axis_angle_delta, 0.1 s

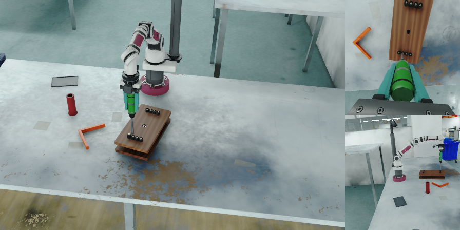R 524 -24 241, 0 0 -100, 17 99 0, 33. Camera 1758 244 1191, -79 -6 -62, -11 99 4

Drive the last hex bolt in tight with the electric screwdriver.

position: 0.0 -0.1 0.0; rotation: 0.69 -0.72 -0.03 0.1; gripper: 0.0
